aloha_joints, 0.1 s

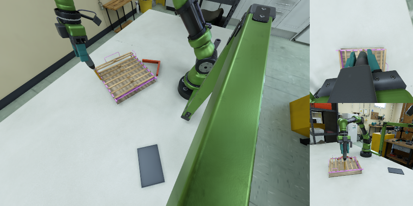R joints -13 34 15 66 -18 82 -75, 482 255 229, 7 30 -95, 96 -26 -1, 34. Camera 12 444 528, 23 -41 -88, -87 -49 0
[-0.236, 0.593, 0.259, 1.153, -0.308, 1.435, -1.303, 0.37]

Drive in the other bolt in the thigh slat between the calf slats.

[-0.225, 0.596, 0.258, 1.150, -0.308, 1.437, -1.315, 0.00]
